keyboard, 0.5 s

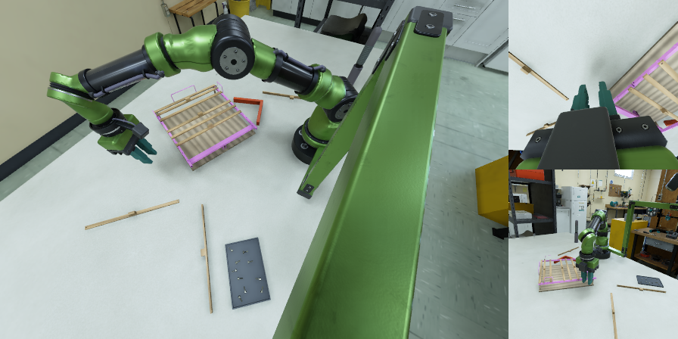R -320 431 279, 11 99 -1, 13 0 99, 22. Camera 528, 0 88 47, 100 0 0

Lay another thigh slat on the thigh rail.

> a34 f18 s105 k1 q18 j15
